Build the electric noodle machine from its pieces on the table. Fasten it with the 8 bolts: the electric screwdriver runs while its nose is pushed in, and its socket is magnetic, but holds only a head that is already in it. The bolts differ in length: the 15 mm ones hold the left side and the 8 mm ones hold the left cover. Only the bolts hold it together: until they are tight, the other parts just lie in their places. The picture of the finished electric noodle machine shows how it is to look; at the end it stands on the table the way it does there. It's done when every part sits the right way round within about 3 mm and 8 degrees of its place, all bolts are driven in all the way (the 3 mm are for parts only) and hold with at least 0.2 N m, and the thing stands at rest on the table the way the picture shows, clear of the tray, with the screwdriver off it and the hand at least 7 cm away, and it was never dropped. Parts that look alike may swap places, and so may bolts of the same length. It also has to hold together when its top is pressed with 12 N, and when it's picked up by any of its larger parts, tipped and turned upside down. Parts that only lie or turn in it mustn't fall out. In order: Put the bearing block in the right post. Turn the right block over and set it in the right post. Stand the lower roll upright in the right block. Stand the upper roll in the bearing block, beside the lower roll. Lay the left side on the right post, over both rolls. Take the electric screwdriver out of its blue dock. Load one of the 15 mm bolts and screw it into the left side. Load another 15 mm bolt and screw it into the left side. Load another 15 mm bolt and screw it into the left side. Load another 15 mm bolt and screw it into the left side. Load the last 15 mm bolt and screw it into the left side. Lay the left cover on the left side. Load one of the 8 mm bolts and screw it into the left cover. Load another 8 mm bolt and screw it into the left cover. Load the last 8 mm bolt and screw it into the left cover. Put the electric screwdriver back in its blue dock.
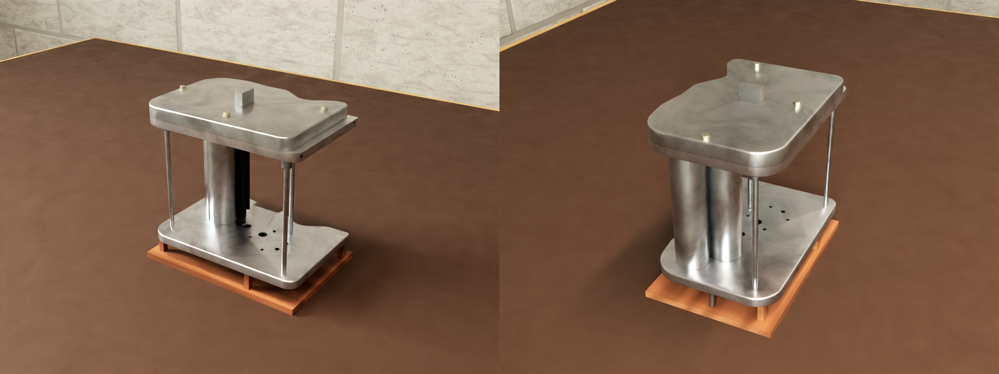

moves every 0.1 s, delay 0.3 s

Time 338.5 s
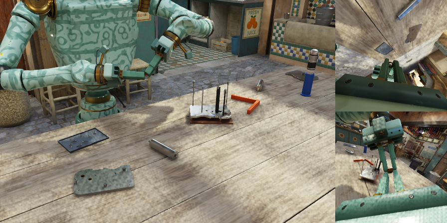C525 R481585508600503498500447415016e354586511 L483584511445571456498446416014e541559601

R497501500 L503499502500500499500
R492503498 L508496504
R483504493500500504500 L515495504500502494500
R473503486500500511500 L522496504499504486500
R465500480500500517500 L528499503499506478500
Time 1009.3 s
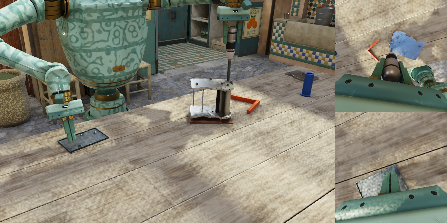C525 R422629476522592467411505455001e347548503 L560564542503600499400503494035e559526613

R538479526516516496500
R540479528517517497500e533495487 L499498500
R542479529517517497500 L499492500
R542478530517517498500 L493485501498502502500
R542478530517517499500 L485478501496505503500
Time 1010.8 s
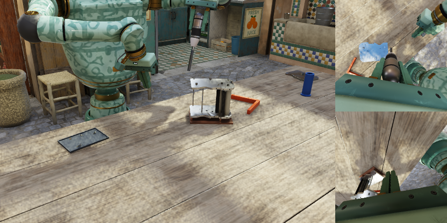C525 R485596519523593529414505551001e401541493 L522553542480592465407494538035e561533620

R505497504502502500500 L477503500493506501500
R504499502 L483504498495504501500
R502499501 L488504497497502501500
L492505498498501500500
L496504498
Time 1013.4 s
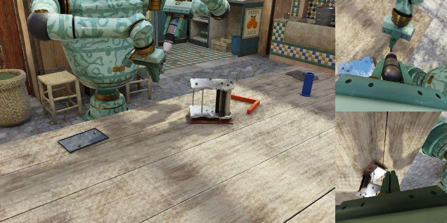C525 R490593522523592533417501556001e406539494 L504557540472584453415500552035e560542618

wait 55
R499498502
R500497502
R500497502
R500497502
R500497502
R501497502
hold
hold
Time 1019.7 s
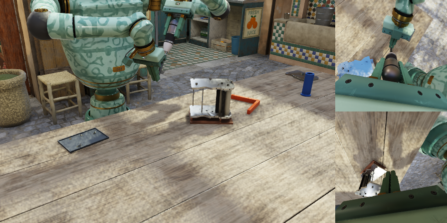C525 R490592522523592533417501556001e406539494 L504557540472584453415500552035e560542618

R499499501
hold
R499499500
R499498500 L500498501
hold
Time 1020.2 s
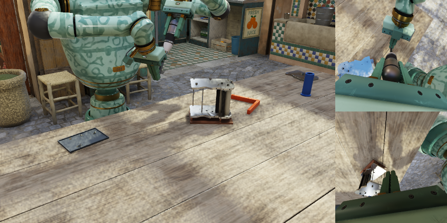C525 R490592523523592533417501556001e406538494 L503557540472584453415500552035e560542618

R500499499
R501500499
R501500500
R500500501
hold
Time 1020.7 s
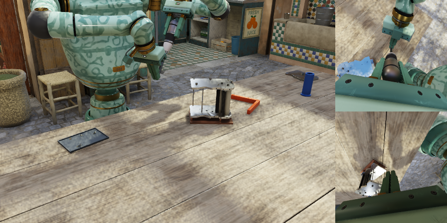C525 R490591523523592533417501556001e406538494 L504557540472583453415501552035e560542618

hold
hold
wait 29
R499501501500500500514
R499500501500500500512
R499499500 L500498501500501500500
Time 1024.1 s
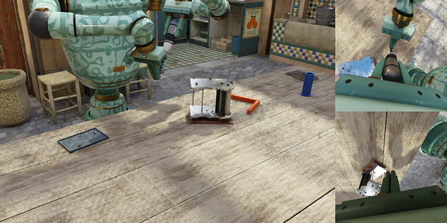C525 R490591523523592533417501556001e406538494 L504557540472584453415501552035e560542618

R496498497499499500500 L501495502500500500500
R491497493498497500500 L504491503501499500500
R480504486495491498500 L513491500506494500500
R469513479492484497511 L523493495513489499500
R462520473490479497500 L531496488519483497500
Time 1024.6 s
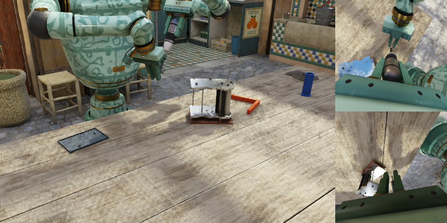C525 R488591521522592532416502554013e405538494 L504556541472584454415500552035e560540618

R458522470489476498500 L537496483522479496500
R456524469489475498500 L540497482522477494500
R455526470489474499500 L541498484520477493500
R455526471489474499500 L533499488515481493500
R457525472489474500500 L524500492510486494500
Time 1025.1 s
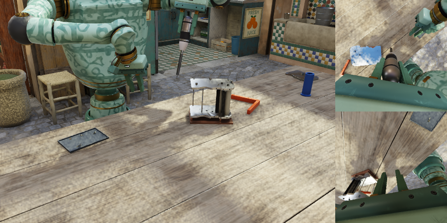C525 R466603505516596522402514513024e388543492 L523554534489598482402493517035e557525608

R458525472490474501500 L517501494507490495500
R458525471490473501500 L513502496506492496500
R458525471491473502500 L508503497504494497500
R458524474492474503500 L503505499
R464521479493479503500 L501505501
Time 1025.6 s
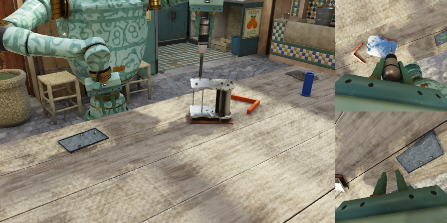C525 R445616490509599510406512467024e371549494 L534555530500600498400500496035e552516600

R472517483494484502500 L500503502500500500500
R479514487496488502500
R483513490497490502500 L499499501
R488514493498493501500
R491514496498495501500 L500499501
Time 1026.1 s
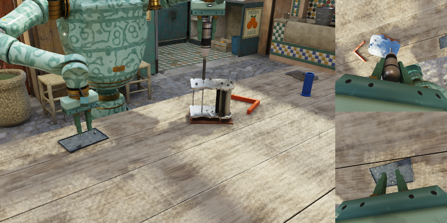C525 R427627478502600501425502434024e361552498 L535558529501600499400501493035e552517599

R494512498
R498509500
R500506500
R501504500
R501502500
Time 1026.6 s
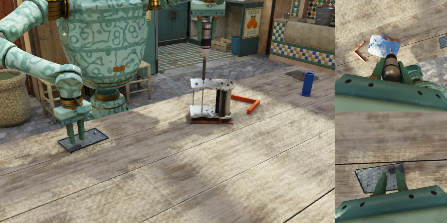C525 R423634477501600499429500429024e360554499 L535558529501600499400501493035e552517599

hold
R500499501500499500500
hold
hold
hold
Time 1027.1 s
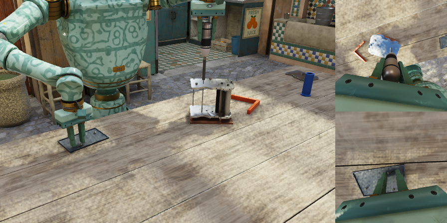C525 R424635476501600499430500429024e361555499 L535558529501600499400501493035e552517599

hold
hold
hold
hold
hold
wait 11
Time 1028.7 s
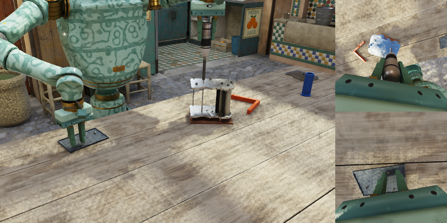C525 R424635476501600499430500429024e361555499 L535558529501600499400501493035e552517599

hold
hold
hold
hold
hold
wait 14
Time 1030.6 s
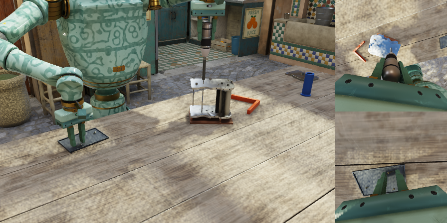C525 R424635476501600499430500429024e361555499 L535558529501600499400501493035e552517599

hold
hold
hold
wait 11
L500499501
L500500502
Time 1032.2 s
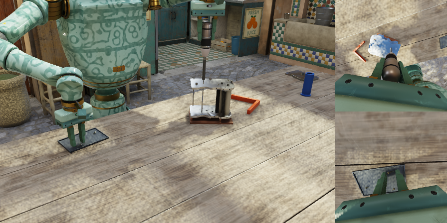C525 R424635476501600499430500429024e361555499 L535558529501600499400501493035e552517599

L499502502
L499502502
L499502501
L499502500
L499498501
L500495501
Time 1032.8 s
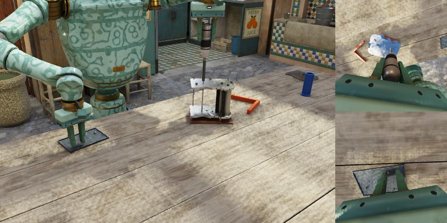C525 R424635476501600499430500429024e361555499 L535559530501600499400501493035e552518600

hold
hold
hold
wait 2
L499499500
hold
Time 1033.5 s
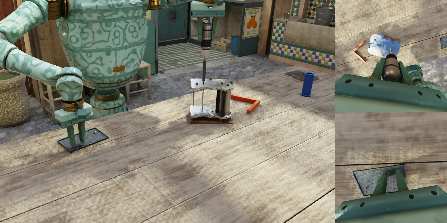C525 R424635476501600499430500429024e361555499 L535559530501600499400501493035e552518600

hold
L499499501
hold
hold
hold
hold
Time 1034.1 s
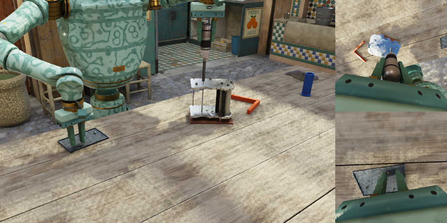C525 R424635476501600499430500429024e361555499 L535559530501600499400501493035e552518600

hold
L499499501
L499501501
L499503501
L499504502
L499503502
L499501501
L499498501
hold
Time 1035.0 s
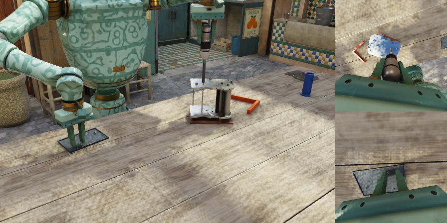C525 R424635476501600499430500429024e361555499 L535561530502600499400502493035e553519600

hold
hold
hold
hold
hold
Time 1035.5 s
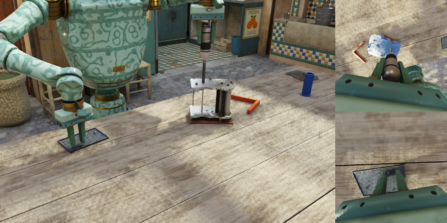C525 R424635476501600499430500429024e361555499 L535561530502600499400502493035e553519600

hold
L499501501
L499503501
L499505501
L500505501501500501500
